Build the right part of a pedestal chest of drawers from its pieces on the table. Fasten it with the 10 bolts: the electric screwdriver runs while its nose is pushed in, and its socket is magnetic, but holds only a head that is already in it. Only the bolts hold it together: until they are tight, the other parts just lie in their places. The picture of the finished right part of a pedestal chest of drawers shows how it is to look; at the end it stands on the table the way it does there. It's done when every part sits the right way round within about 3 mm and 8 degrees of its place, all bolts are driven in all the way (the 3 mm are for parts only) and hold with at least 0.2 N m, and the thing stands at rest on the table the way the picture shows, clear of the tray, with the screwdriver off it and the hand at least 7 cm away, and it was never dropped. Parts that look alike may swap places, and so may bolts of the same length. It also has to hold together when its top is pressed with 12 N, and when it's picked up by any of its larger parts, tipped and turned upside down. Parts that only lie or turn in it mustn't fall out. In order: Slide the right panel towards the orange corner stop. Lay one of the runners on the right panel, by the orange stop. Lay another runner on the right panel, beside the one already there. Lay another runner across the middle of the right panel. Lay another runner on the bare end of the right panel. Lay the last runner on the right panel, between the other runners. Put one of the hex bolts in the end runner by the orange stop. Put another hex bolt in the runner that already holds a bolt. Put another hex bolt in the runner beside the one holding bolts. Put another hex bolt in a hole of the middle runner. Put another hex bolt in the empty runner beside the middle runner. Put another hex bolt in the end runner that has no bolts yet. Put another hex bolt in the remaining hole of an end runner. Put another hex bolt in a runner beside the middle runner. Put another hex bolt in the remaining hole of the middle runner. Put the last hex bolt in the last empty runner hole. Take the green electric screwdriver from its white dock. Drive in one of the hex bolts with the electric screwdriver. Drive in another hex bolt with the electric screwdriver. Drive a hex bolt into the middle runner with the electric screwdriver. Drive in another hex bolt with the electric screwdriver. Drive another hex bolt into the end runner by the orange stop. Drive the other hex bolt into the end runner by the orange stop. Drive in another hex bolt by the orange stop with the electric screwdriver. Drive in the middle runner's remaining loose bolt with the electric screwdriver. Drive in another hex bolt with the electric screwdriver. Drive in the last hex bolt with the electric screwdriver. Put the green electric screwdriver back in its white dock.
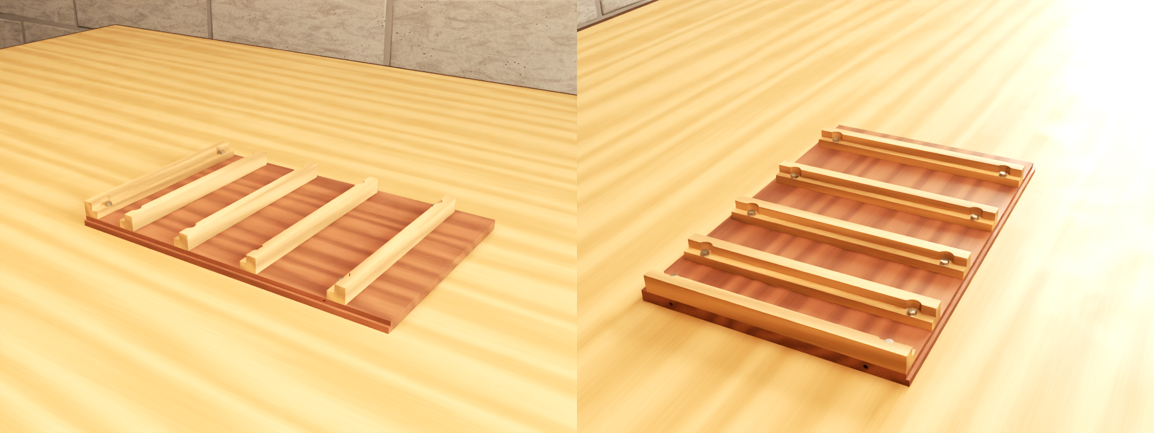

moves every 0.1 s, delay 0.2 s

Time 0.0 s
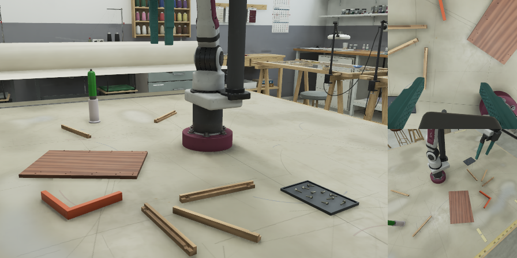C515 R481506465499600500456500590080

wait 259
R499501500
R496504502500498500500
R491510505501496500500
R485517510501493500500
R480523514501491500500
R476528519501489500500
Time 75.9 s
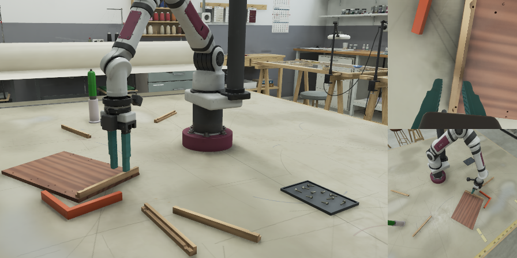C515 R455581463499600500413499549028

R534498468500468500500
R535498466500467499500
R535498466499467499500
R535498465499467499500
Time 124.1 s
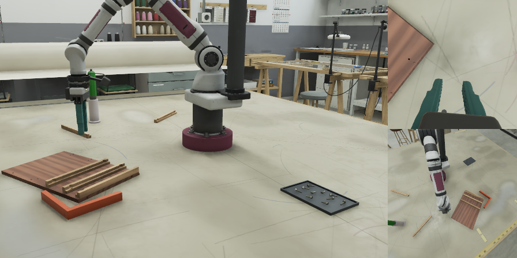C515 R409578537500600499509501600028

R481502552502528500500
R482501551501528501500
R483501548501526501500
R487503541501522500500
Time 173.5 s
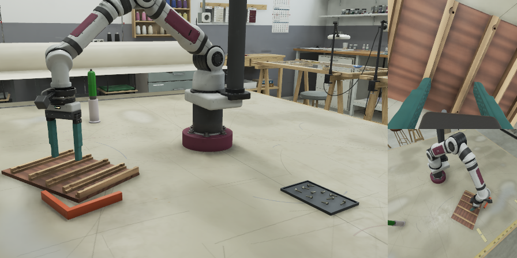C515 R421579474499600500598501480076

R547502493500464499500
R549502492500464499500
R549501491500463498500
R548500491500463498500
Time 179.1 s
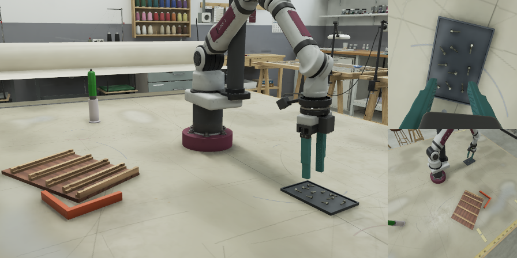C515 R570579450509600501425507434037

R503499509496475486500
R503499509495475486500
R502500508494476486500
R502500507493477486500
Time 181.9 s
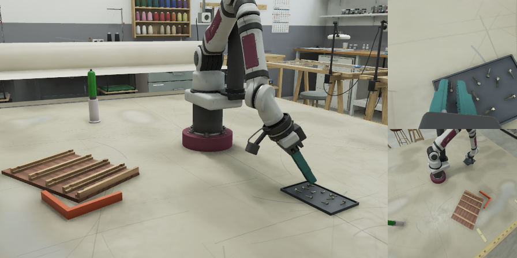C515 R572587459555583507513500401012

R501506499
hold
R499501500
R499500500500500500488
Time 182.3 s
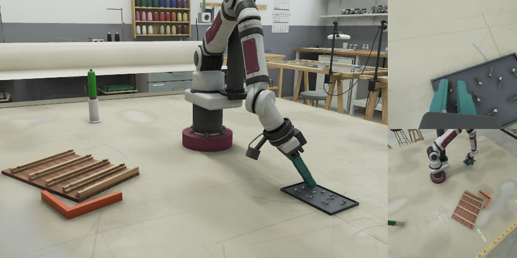C515 R572590459555583508514500401012

R500500500
hold
hold
hold
hold
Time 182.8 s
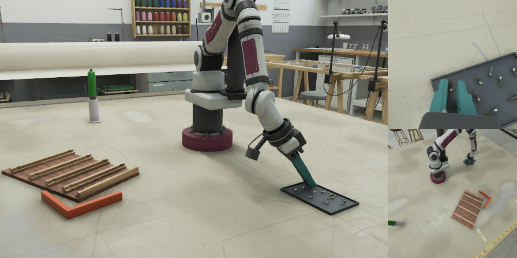C515 R572590459555583508514500401012

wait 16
R500498500
R500494500
R497489500501502500500
R493485499502505500500
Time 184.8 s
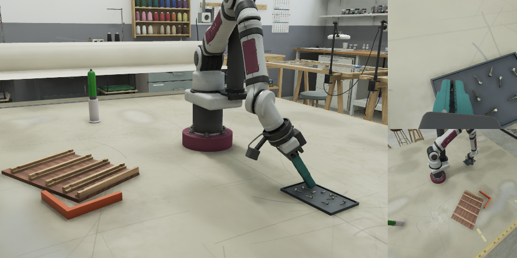C515 R572590459555583508514500401006

R485485499505510500500
R475487498508516501500
R466491497512523501500
R458496496515529500500
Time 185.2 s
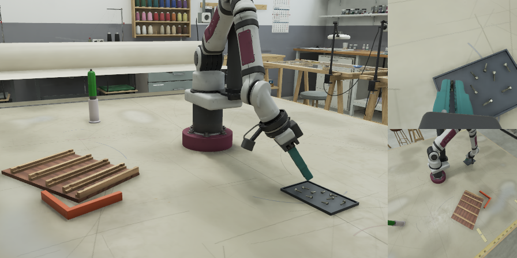C515 R569584458556583506506503400006

R453499496517532500500
R451500497517532500500
R451499497517532499500
R452499496518532498500
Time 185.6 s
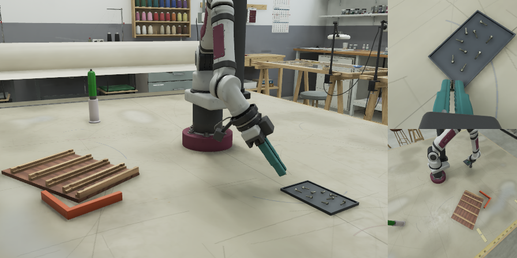C515 R551581457557582500466524409006

R452500496518532498500
R452501496518532497500
R452501496518532496500
R452500497518532496500
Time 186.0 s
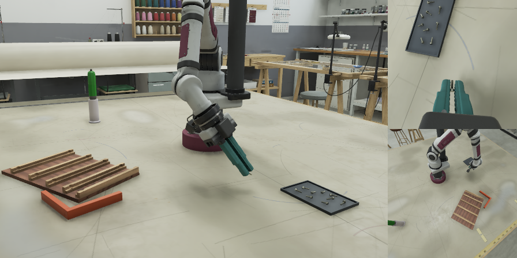C515 R530580455559581493431545444006

R453500497518532495500
R453500496518532494500
R453499494518532493500
R453498493518531492500
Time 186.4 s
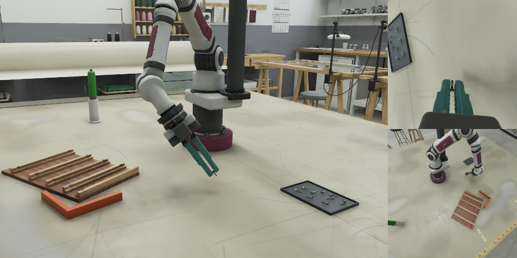C515 R510580454560579486420560496006

R452498494518531492500
R451498494518531492500
R451498495518531490500
R450498496517530489500
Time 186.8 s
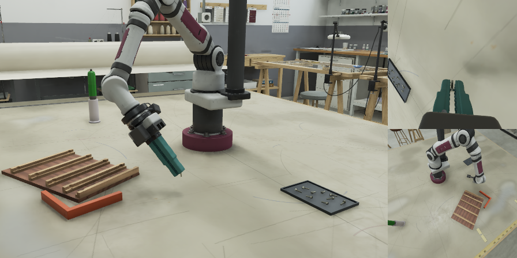C515 R489579451561577479437562547006

R451499495517530489500
R452501493518530489500
R453500493518530488500
R453499495518530487500
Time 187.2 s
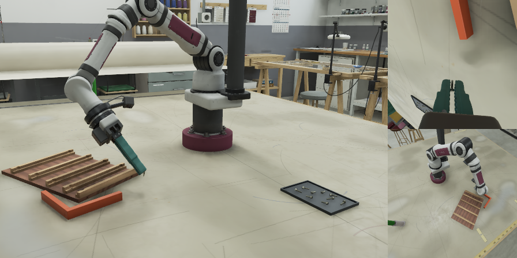C515 R465578448562573471483548586006

R453498496518529487500
R454499496517527487500
R459503496515524488500
R468508496512520490500
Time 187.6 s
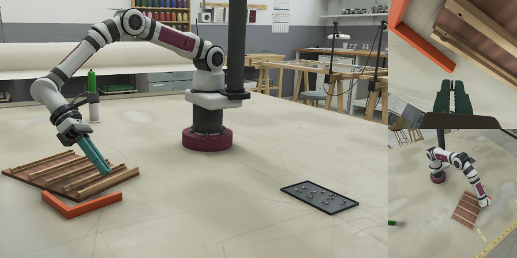C515 R445577446562570465529521593006

R479511497508514493500
R489514498504508496500
R496513498502504498500
R499510499
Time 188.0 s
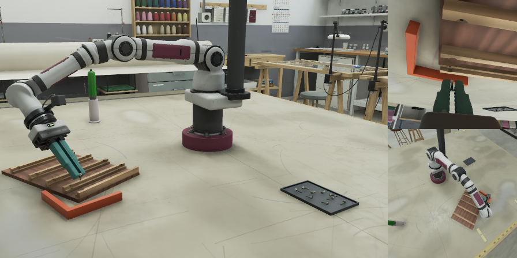C515 R433580445562568461552502585006

R500505500
R500502500
hold
hold
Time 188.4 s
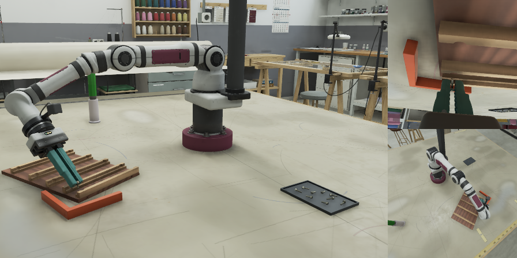C515 R432584445562568460555499583006

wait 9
R501501499
R503501498
R504501498
R504500498
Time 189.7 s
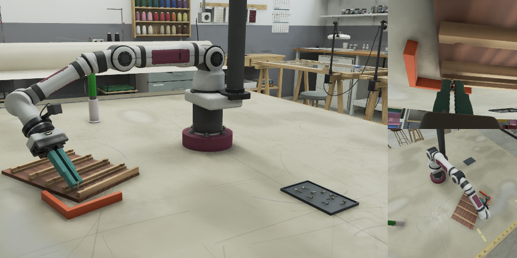C515 R433584444562568460555499584006

R503500497
R502501498
R501502499
R500502499
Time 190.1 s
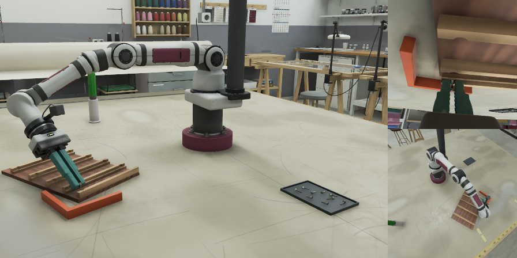C515 R434585443562568460555499584006

hold
R500502500
R500503500
R500503500
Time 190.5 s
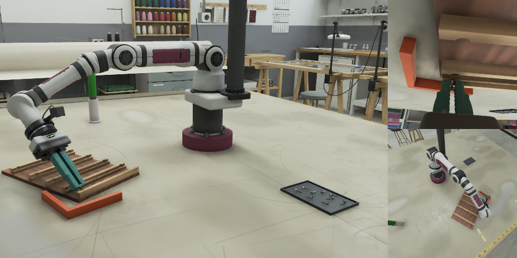C515 R435585443562568460555499584006

R500504500
R500500500500500500500
hold
hold
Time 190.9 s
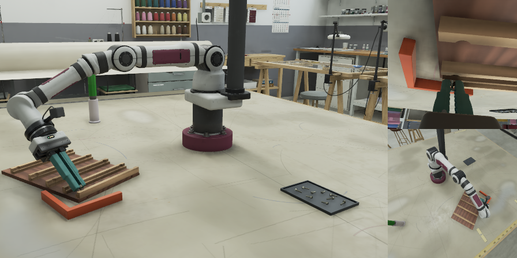C515 R435586443562567460555499584006

hold
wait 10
R501499501
hold
R501499500
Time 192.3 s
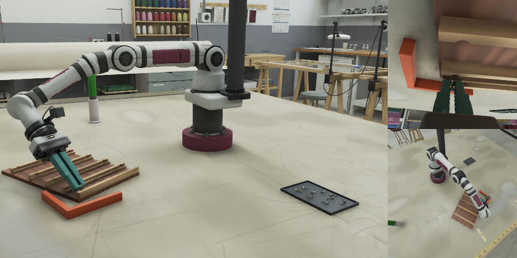C515 R435586443562567460555499584006

R501500500
R500501500
hold
R500501500
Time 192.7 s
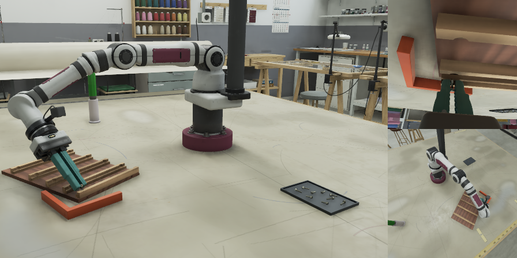C515 R435586443562567460555499584006

R500502499
R500503499
R500504500500500501500
R500500500
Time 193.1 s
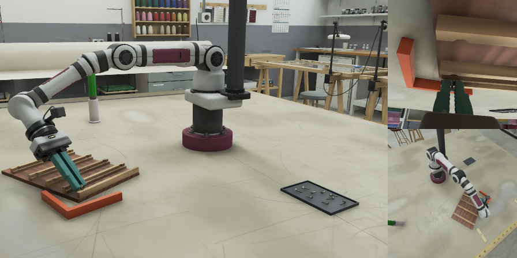C515 R435586443562567460555499584006

hold
hold
R500500500500500499500
hold
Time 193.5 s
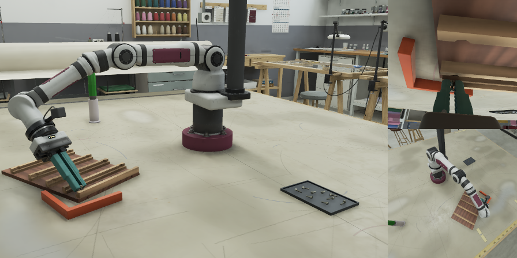C515 R435586443561568460555500584006

R500500500
hold
hold
hold
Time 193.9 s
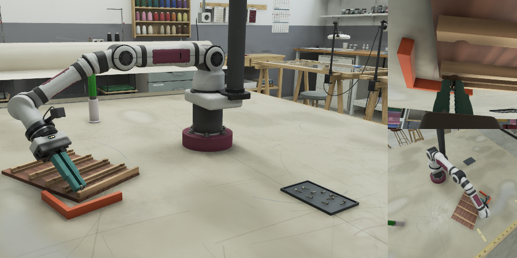C515 R435586443562567460555499584006

hold
hold
R500499500500500501500
R501499500
R500499500
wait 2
R500501500
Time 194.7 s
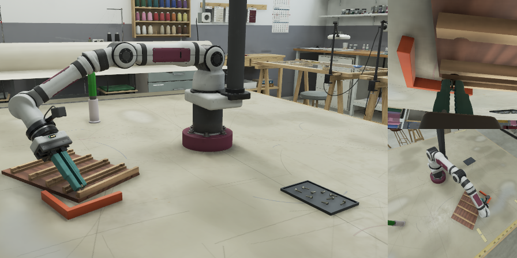C515 R435585443561568460555500584006

hold
R500502500
R500503500
R500503499
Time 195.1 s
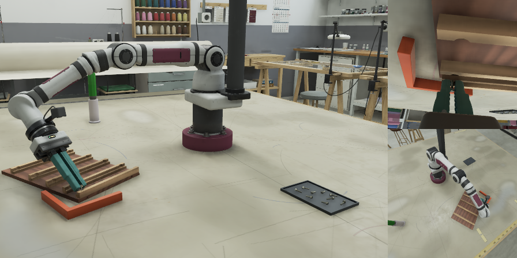C515 R435586443561568460555500584006

R500502499
R500502500
hold
hold
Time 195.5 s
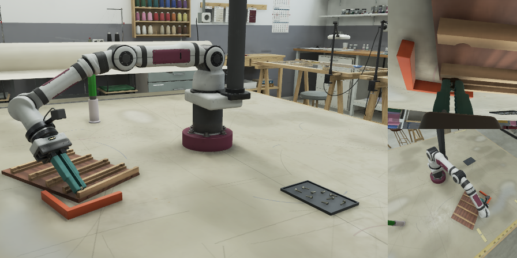C515 R435587443561568460555500584006

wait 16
R500500500500500500514
R500500500500500500506
hold
hold
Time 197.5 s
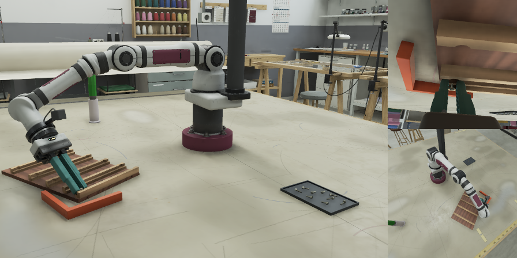C515 R435587443561568460555500584018

hold
hold
hold
hold
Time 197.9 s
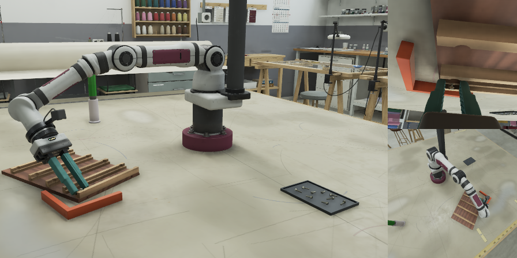C515 R435587443561568460555500584020

hold
R500497500
R500494500
R502490501499499501500
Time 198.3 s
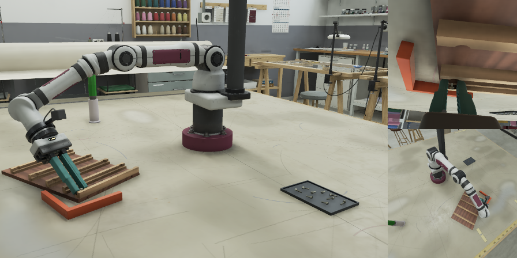C515 R435587443561568460555500584012

R506486501497497502500
R515486501494492504500
R525487502491486507500
R535492503487481511500
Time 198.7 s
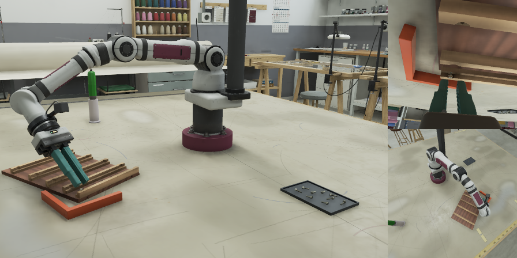C515 R438582443561568459550506586012

R542498504484477513500
R546500504482474514500
R548499503482473515500
R548499504482472514500
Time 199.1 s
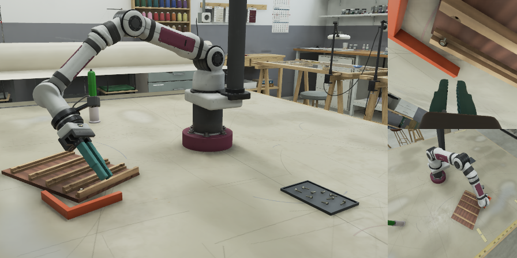C515 R453580444561570462523530593012

R547499504482471513500
R548499504481471513500
R549500504481471513500
R548500505482471512500
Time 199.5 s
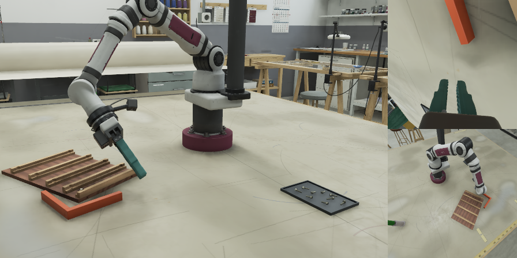C515 R476579446559574467471557576012

R547500505482471512500
R548500505482471511500
R550500506482470511500
R550501505482470511500
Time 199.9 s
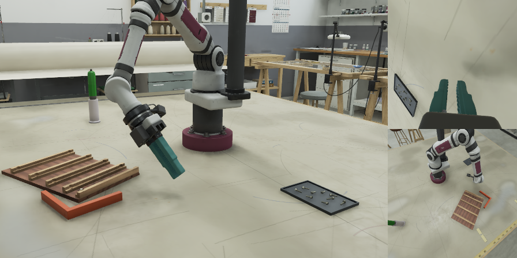C515 R494579448558576471437565544012

R549501504482470510500
R549500503482470509500
R549500502482470509500
R550500502482469509500
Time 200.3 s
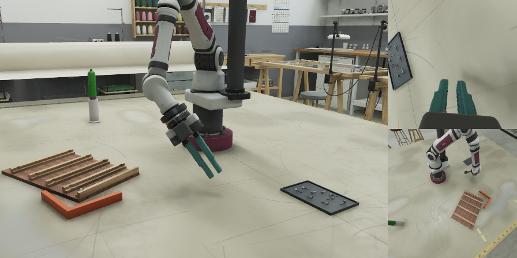C515 R516580451557578476418558494012

R551500503483469508500
R551500504483469508500
R551499504482469507500
R550499504482469506500
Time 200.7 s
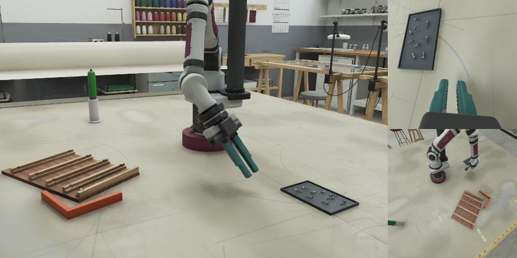C515 R537580452556581482426538445012

R547499503483470506500
R542502503485472505500
R536505503487476504500
R526509502490483502500
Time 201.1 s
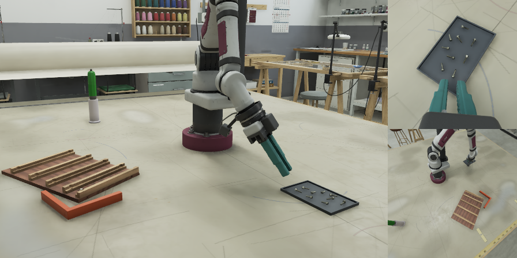C515 R558580454554583486457513411012

R516511501494489501500
R508511500497495500500
R503508500
hold
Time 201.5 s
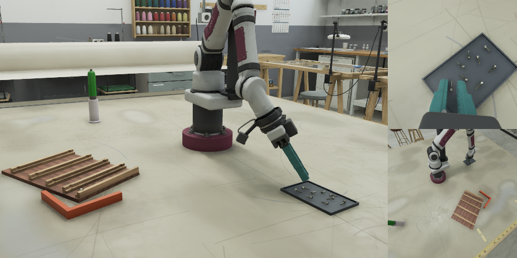C515 R568584455554583488478500402012

R500501500
hold
hold
hold
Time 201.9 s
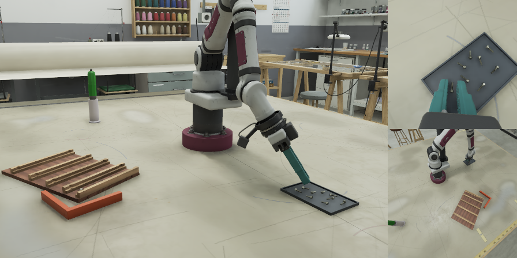C515 R568586455555583488478500402012

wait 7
R500502500
R500504500500499500500
R500506500
R499508501
R499507501
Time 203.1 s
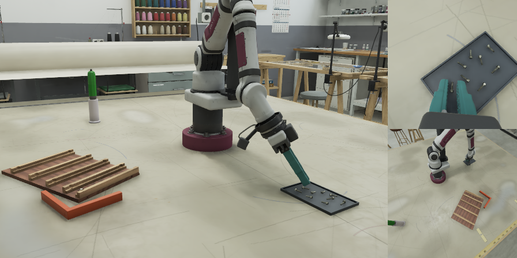C515 R568587455555583488479500402012

R499505500
hold
R500501500
R500501500500500500488
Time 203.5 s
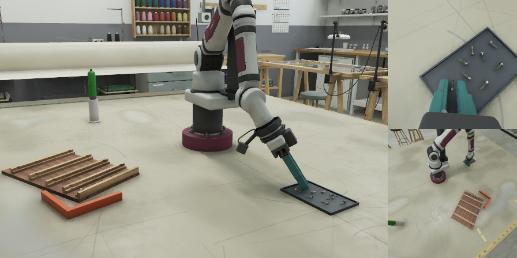C515 R568590455555583488479500402012

hold
hold
hold
hold
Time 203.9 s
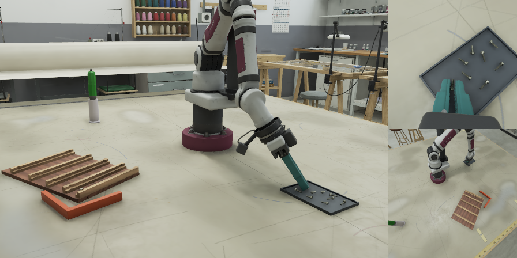C515 R568590455555583488479500402006

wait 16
R500499500
R501496500
R500493500
R496487498501502499500
R490483496503506499500
R481486496507512498500
